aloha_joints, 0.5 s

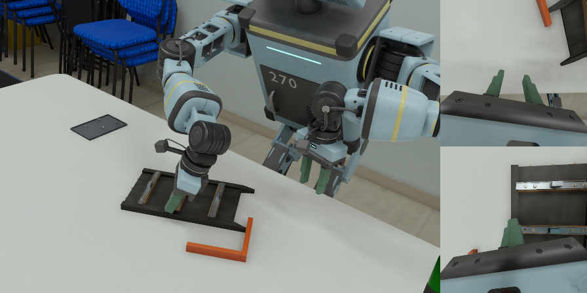R joints 115 -2 -101 61 -111 88 -64, 614 -22 791, 24 -30 -92, -76 -65 1, 0. L joints 125 56 -95 129 91 -88 59, 403 225 878, -1 0 -100, -24 -97 0, 40. Torso joints 355. Base. Camera 1243 572 1461, -70 -51 -50, -63 77 8
[2.177, 0.975, -1.652, 2.248, 1.593, -1.530, 1.023, 0.36, 2.007, -0.028, -1.758, 1.073, -1.932, 1.532, -1.124, 0.00, 0.355, 0.000, 0.000, 0.000]

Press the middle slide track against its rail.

[2.177, 0.983, -1.652, 2.252, 1.592, -1.528, 1.019, 0.36, 1.999, -0.042, -1.741, 1.082, -1.908, 1.522, -1.119, 0.00, 0.355, 0.000, 0.000, 0.000]
